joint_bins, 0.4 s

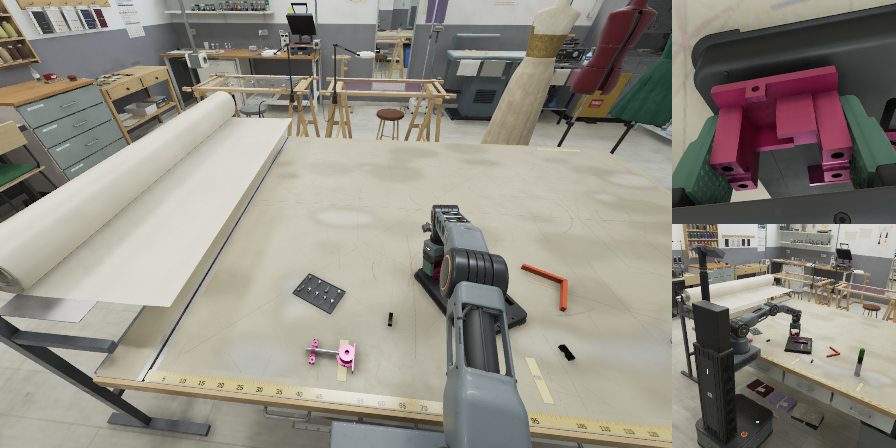R joints 8 69 46 -7 76 147, 644 -111 821, -19 -10 -98, 46 -89 0, 70. Torso joints 465. Base. Camera 25 174 1502, 76 7 -64, 9 -100 0

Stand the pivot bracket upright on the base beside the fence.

129 130 126 129 128 129 165 128 128 128 128
